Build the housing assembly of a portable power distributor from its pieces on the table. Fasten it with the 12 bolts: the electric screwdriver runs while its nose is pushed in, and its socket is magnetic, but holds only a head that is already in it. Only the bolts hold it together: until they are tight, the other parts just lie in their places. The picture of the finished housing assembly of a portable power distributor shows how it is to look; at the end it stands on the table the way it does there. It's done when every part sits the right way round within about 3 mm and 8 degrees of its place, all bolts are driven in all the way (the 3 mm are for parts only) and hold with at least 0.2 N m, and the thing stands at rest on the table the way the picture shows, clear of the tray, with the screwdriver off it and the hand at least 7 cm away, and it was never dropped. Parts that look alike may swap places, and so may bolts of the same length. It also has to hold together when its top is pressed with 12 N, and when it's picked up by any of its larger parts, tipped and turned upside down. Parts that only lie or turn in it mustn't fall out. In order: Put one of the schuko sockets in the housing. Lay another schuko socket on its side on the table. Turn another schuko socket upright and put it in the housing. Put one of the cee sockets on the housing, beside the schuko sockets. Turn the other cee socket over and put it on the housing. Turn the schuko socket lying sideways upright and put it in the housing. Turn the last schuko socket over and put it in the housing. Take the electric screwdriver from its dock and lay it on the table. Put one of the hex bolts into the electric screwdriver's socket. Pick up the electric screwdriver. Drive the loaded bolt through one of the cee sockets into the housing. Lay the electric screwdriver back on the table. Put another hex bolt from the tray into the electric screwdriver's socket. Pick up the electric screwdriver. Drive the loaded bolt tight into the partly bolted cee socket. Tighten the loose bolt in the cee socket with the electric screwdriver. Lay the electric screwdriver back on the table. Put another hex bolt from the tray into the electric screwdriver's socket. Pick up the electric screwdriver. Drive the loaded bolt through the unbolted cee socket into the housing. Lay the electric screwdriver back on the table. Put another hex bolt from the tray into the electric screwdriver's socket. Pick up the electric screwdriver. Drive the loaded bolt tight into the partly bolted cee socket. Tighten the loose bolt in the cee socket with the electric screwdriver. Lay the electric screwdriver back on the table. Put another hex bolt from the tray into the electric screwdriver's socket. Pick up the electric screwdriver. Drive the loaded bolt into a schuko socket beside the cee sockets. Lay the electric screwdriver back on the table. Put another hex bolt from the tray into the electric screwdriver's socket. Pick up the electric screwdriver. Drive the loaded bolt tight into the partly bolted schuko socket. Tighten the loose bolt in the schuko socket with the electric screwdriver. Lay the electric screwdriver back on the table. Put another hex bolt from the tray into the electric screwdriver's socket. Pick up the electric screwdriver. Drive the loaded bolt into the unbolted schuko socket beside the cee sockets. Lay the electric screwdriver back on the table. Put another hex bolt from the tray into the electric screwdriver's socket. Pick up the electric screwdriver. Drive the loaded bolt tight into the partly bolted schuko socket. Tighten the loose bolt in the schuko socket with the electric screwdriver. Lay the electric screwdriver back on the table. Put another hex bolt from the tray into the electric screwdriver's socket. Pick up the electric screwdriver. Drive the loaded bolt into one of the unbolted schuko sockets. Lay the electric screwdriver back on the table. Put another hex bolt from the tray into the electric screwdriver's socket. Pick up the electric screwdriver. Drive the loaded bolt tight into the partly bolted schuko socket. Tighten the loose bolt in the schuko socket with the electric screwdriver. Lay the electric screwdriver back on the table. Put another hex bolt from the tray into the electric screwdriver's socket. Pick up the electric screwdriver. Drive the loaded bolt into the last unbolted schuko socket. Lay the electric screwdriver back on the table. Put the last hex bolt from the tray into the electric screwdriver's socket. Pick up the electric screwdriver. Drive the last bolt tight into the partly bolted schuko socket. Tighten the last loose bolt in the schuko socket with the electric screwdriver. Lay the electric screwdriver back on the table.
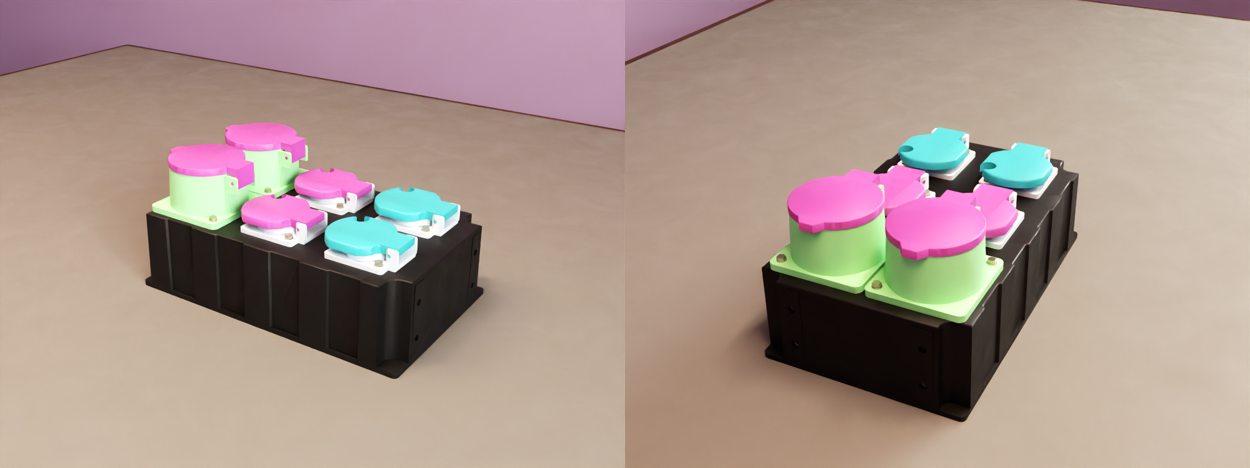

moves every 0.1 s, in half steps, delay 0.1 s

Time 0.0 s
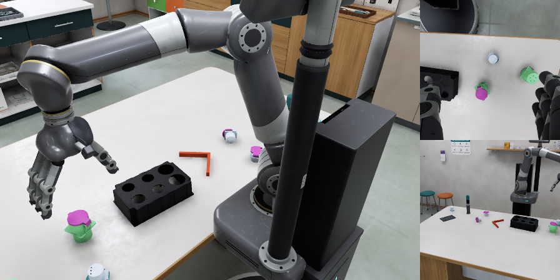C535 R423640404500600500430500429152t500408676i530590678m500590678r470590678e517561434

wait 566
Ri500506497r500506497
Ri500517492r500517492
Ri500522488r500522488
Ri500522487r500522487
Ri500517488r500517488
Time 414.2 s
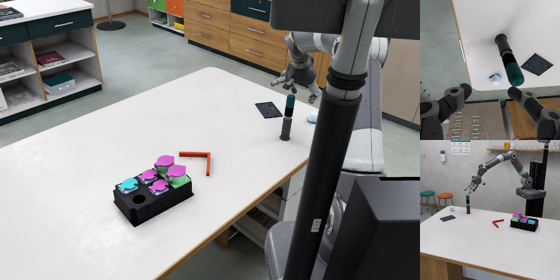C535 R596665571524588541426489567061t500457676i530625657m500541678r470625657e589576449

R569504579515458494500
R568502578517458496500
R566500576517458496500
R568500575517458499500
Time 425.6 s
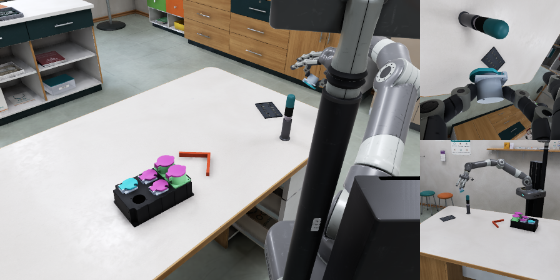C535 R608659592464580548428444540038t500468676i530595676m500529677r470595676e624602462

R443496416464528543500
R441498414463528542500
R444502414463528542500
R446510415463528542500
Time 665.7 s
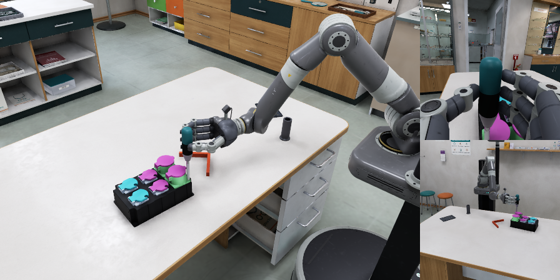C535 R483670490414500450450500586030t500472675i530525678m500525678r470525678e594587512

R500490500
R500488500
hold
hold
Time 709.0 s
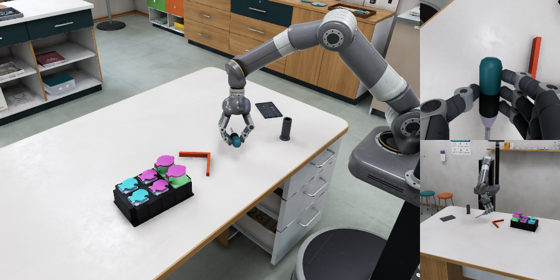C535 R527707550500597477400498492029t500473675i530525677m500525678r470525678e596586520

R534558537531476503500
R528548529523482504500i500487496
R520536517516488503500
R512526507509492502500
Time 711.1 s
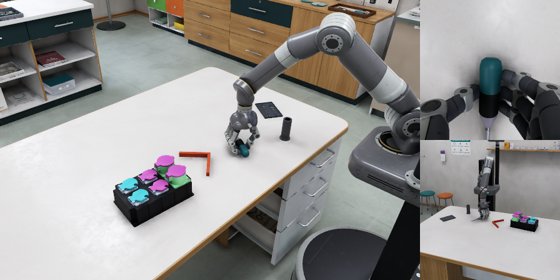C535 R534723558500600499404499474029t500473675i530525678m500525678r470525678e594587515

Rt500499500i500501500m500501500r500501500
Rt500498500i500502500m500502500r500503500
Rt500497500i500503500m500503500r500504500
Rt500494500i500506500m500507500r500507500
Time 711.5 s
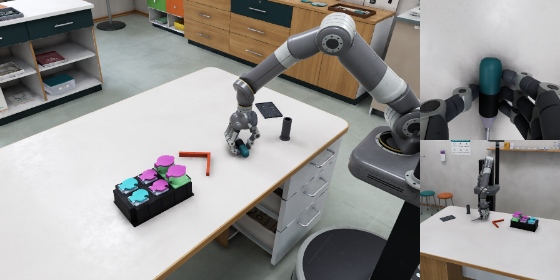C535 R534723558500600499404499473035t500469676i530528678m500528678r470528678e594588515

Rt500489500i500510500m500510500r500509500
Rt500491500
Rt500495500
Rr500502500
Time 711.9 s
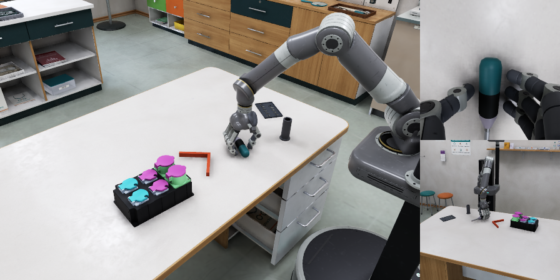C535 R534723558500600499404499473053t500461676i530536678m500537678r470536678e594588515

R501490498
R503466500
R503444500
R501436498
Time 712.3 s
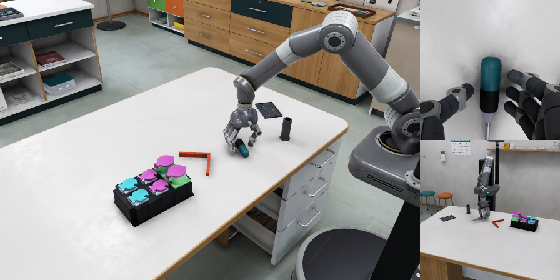C535 R535718558499600499404499474054t500460676i530537678m500537678r470537678e595586515

R500446497
R498472499
hold
hold
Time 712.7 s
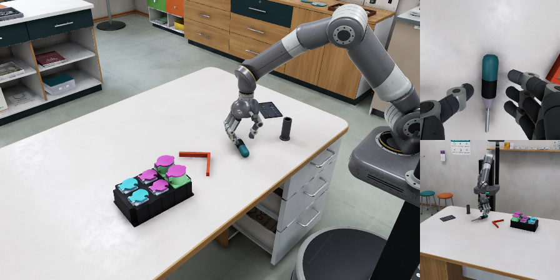C535 R535709558499600499404499473054t500460676i530537678m500537678r470537678e600581513

R502500501
hold
hold
R500500500
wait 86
Rt500496501i500506501m500504501r500506501
Rt500483505i500525503m500517504r500525503
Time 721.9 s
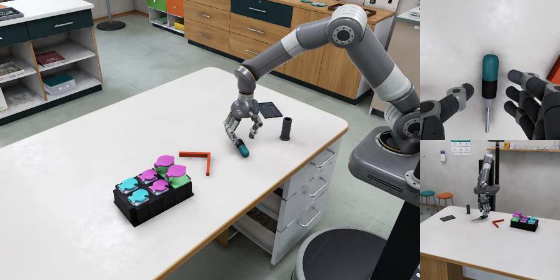C535 R535709558500600499404499473054t500460676i530538678m500538678r470538678e600581513

Rt500468505i500559496m500535504r500561495
Rt500457500i500572483m500540500r500575481
Rt500464497i500558477m500536496r500552481
Ri500525486r500529482
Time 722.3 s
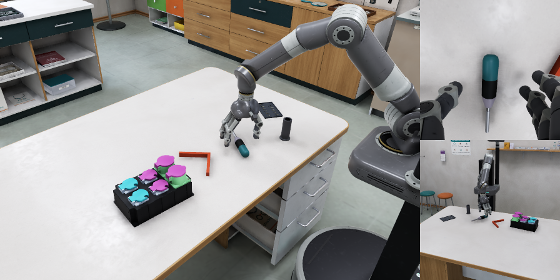C535 R535709558500600499404499473114t500432681i530592677m500570683r470594676e600581513

Rt500487496i500513490r500511490
Rt500493497r500510491
Rt500496498
Ri500502498r500503497
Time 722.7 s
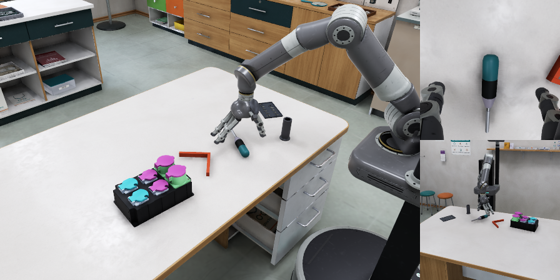C535 R535709558500600499404499473152t500409677i530623658m500590679r470620661e600581513

Rr500503497
hold
Rt500502500m500498500r500505495
R502500507500498500500t500510500m500490500
R504500517500496500500t500512500m500489500
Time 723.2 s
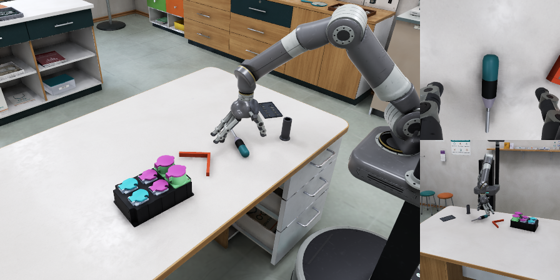C535 R535709558500600499404499473152t500409676i530624657m500589679r470619662e600581513

R513502534500490500500t500511499m500490499
R522504552500484500500t500509499m500491499
R530506570497478500500t500507499m500490499e503504539
R536508582497474500500t500506500m500489500
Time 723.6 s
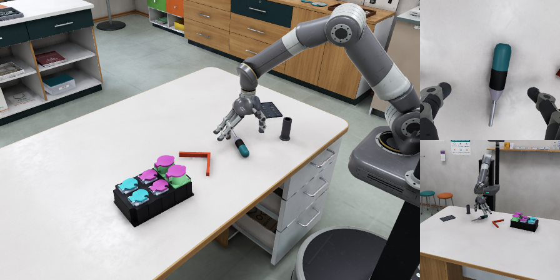C535 R539710569500600499408499462125t500424676i530624657m500572678r470619662e601582520

R536508590499472502500t500506500m500488500
R535508595499472502500t500507500m500488500
R535508592499472502500t500508500m500488500
R536506590500470500500t500508500m500488500
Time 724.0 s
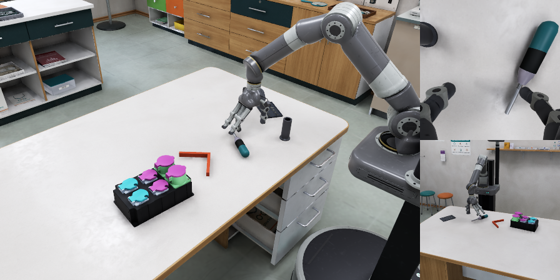C535 R546712587500600497417498445106t500430676i530624657m500560678r470619662e602583530

R539502590500470500500t500509500m500488499
R544502591497472500500t500509500m500488494
R542504593497472500500t500509500m500488488e514524558
R538506595500472500500t500509500m500487484
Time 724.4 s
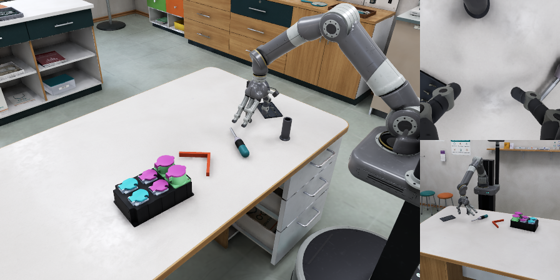C535 R556712610500600495434497425078t500441676i530624657m500541672r470619662e606589547

R538508592500472500500t500510500m500489488
R538508592500472500500t500509498m500490494
R538508592499470502500t500511491m500491498
R538508592499470502500t500512486m500487499
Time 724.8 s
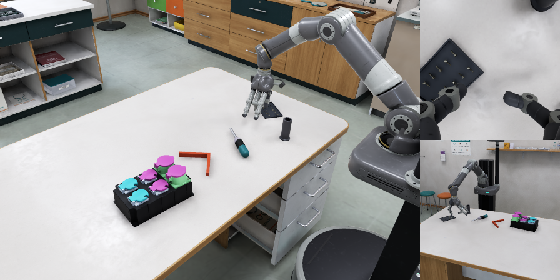C535 R564714630501600495452496412053t500452674i530624657m500528660r470619662e610597561

R542510590500472500500t500512484m500488499
R546512588500474500500t500511489m500489500e516550553
R539516575500476500500t500509494m500495500
R530520561500480500500t500507499m500496500
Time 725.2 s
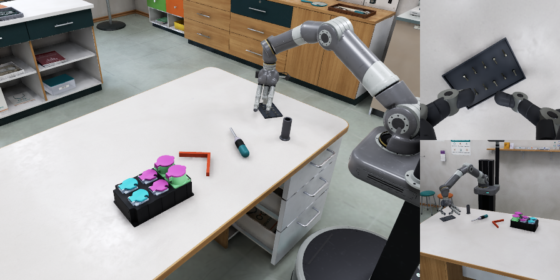C535 R573716647503600494469495405027t500466658i530624657m500516660r470619662e613605570

R519520542500488500500t500506501
R511520525501494498500t500505501m500499500
R504516511503496500500t500512500
R500512503t500504499i500499501m500496499r500505495
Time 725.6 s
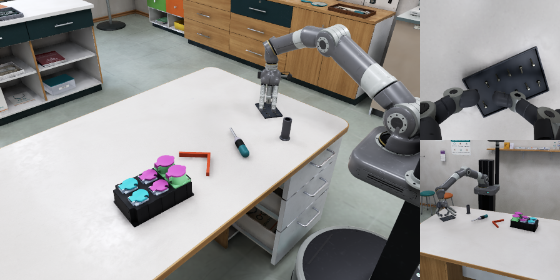C535 R577721655504600494478495402016t500474658i530624657m500514660r470619662e615614578

R501508498t500507496i500495505m500488494r500502498
Rt500511494i500493506m500481489r500499501
Rt500513493i500493506m500482488r500496503
Rt500500503i500497502m500511506r500499500
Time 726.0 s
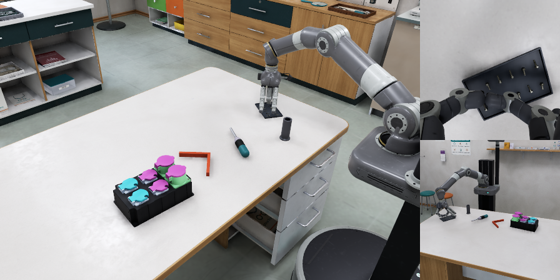C535 R577722655503600495479496402000t500482655i530619662m500501654r470617664e615614578

Rt500501503i500506494r500506495
Rt500501503i500507494r500510492
hold
hold
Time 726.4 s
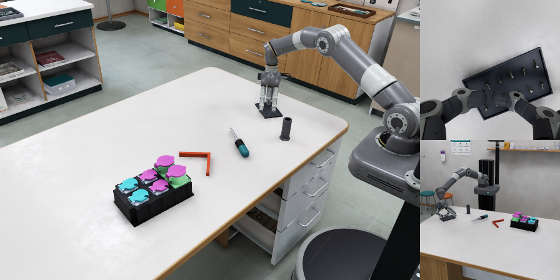C535 R577722655503600495479496402006t500483658i530623658m500513660r470623659e615614577

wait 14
R500506500
R503512500
R504518498
R504522498
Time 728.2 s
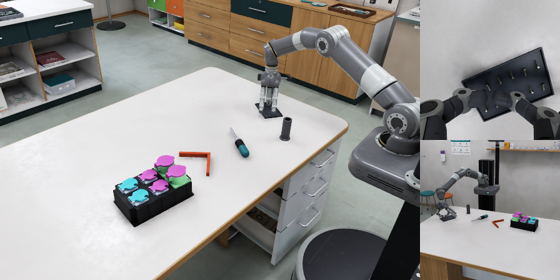C535 R577724655503600495479496402006t500484658i530625657m500514660r470624658e615615578

R503520500
R502516501
R500510500
R501508498
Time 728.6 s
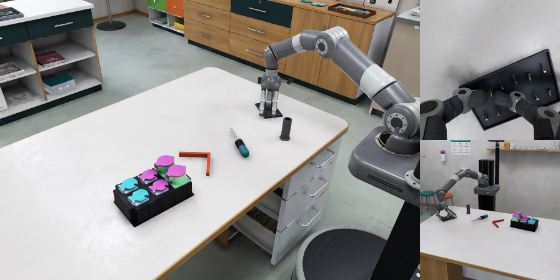C535 R577728655503600495479496402006t500484658i530624657m500514660r470624658e615616579

hold
R501506498497500500500
hold
hold
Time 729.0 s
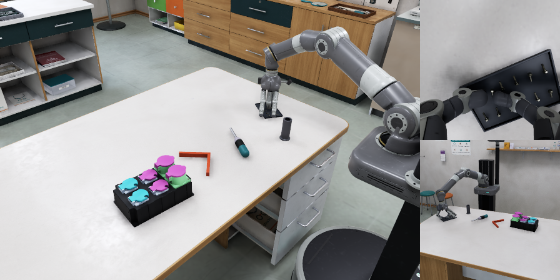C535 R577728655503600495479496402006t500485657i530624657m500514660r470624658e615617579

hold
Rt500499501
hold
Rt500499502
Rt500504501m500495500
Rt500505501
Rm500495499
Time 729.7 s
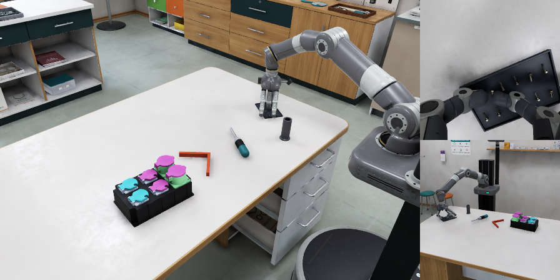C535 R577728655503600495479496402002t500486658i530624657m500512660r470624658e615617579

Rt500504500m500496499
R500506497t500502499i500499501m500494497
Rt500506496i500493506m500488493r500497503
Rt500510493m500482488r500493506
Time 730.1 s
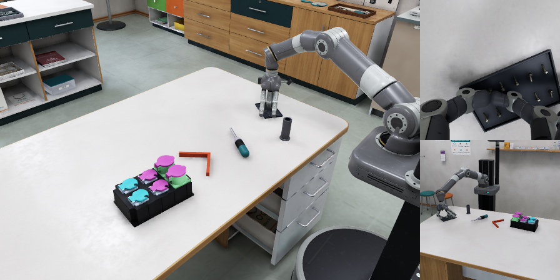C535 R578728655503600495479495402000t500489657i530624658m500508660r470624658e615617579

Rt500509495i500492506m500485491r500490508
Rt500506496i500492506m500488493r500491507
R500500500t500504498i500492506m500492496r500495504
R500496500t500501499i500492505m500496498
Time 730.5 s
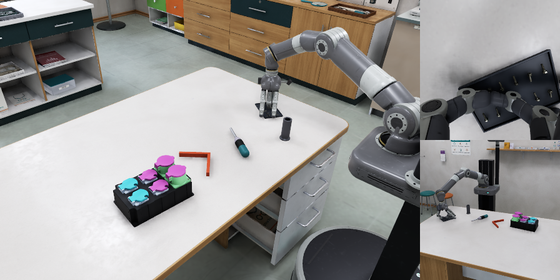C535 R577728655503600494479495402000t500490657i530614666m500507659r470614666e615617579

R500488500t500501500i500497502m500497499r500502499
R502484501i500500499r500504497
R500490500t500501499i500503498r500505496
Rt500502499i500504497m500496498
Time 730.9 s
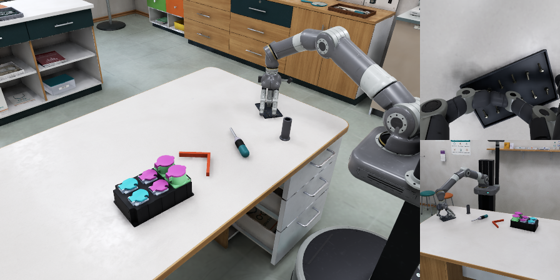C535 R578726655503600494479495402000t500489657i530611667m500507659r470615665e615616579

hold
Ri500502499r500503497
Ri500502499
hold
hold
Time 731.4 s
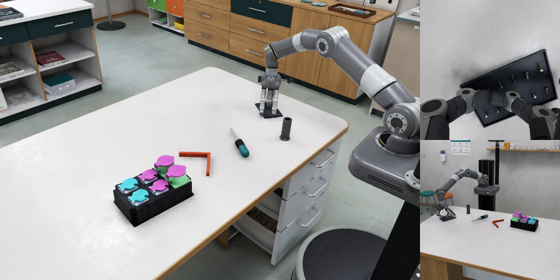C535 R577726655503600494479495402000t500489657i530615665m500507659r470615665e615616579

hold
hold
hold
hold
hold
hold
hold
hold
hold
Rm500497499
hold
hold
Rt500503498
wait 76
R495496496500502500500i500499501r500505496
R489492488500506500500i500498501
R477488475500514500500i500497502m500498500r500504497
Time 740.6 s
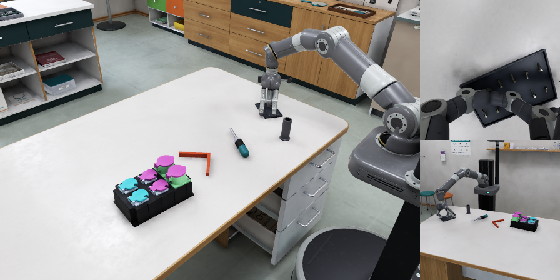C535 R577726655503600494478495403000t500489657i530615665m500507660r470614666e615616578

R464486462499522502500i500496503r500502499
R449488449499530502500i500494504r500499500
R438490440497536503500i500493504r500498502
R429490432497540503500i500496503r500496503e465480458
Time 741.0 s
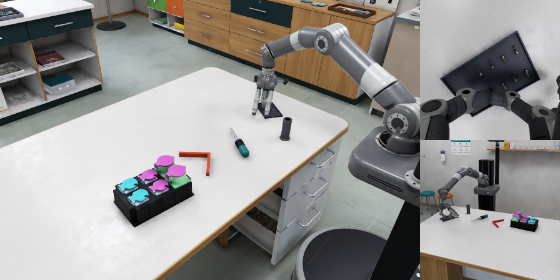C535 R569723647501600493462494408000t500489657i530611668m500507660r470615665e612611574

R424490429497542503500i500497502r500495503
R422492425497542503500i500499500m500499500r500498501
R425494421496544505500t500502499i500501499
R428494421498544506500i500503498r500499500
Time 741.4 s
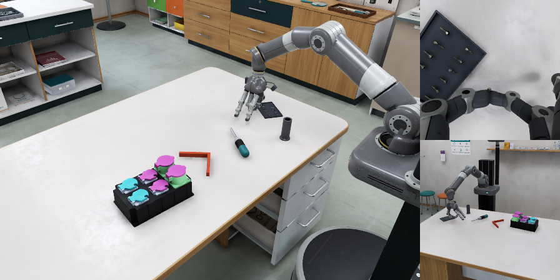C535 R553721631496600492435491424000t500489657i530605671m500507660r470610669e604607564

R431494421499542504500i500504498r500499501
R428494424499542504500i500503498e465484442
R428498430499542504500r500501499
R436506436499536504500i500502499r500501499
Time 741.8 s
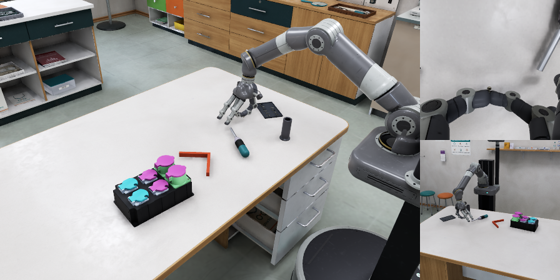C535 R534720612490599493412488454000t500489658i530610668m500507660r470610668e595602549

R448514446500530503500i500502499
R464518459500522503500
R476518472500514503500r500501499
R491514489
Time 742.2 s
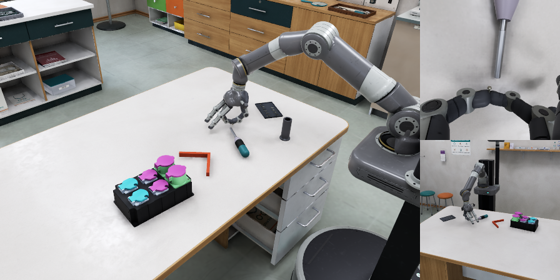C535 R524723601487599496405486473000t500489658i530612667m500507660r470611668e591603543

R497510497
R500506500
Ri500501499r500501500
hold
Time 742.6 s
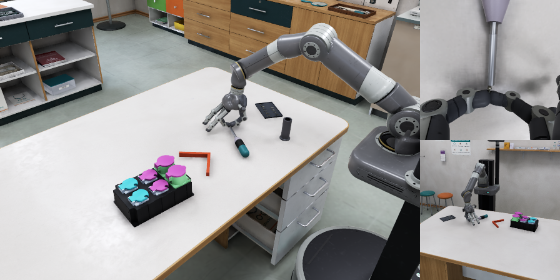C535 R523725600486599496404485474000t500489658i530612667m500507660r470611667e591604543

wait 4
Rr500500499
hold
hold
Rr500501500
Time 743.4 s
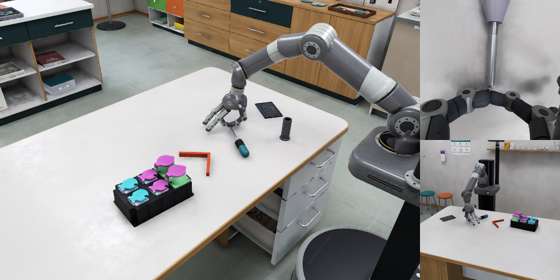C535 R523725600486599496405485474000t500489658i530613666m500507660r470612667e591603543

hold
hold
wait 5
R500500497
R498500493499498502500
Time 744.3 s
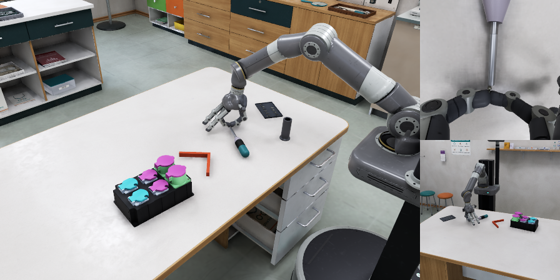C535 R523725600486599496405485474000t500489658i530613666m500507660r470613667e591603543

R498498493500498503500
R500500494
R501500493
R500502494
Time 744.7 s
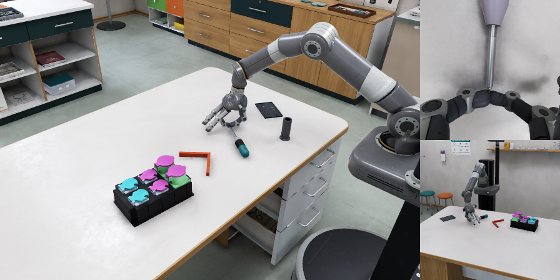C535 R523725599485599496405484473000t500489658i530613666m500507660r470613667e591602542

R501500496498500506500
R503500497495500512500
R504500501494500516500
R503500500496500517500
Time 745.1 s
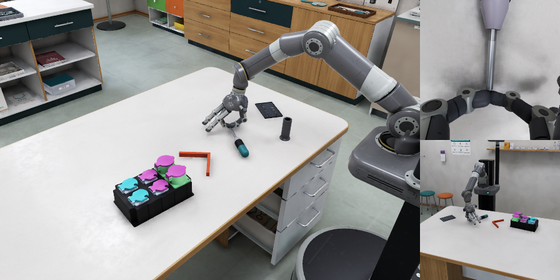C535 R523725598479598494406478474000t500489658i530613666m500507660r470613667e595600545

R502500501497500513500
R500500500
R499500502
R497500503
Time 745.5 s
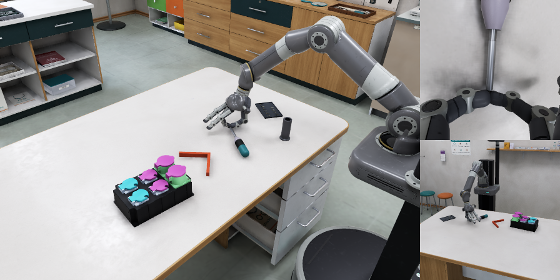C535 R523725598472596492408471474000t500489658i530613666m500507660r470613667e597598548

R496498507
R498498512
R498500512
R498502509
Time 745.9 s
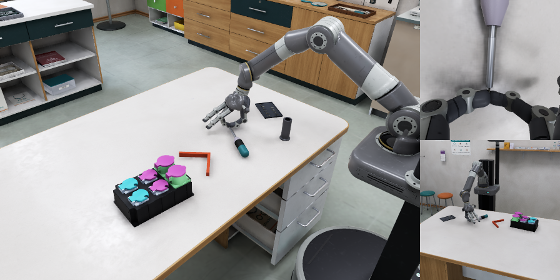C535 R523725599472596492408471474000t500490658i530613666m500506660r470613667e597599548

Rm500497498
R499500502
hold
Rt500501500
hold
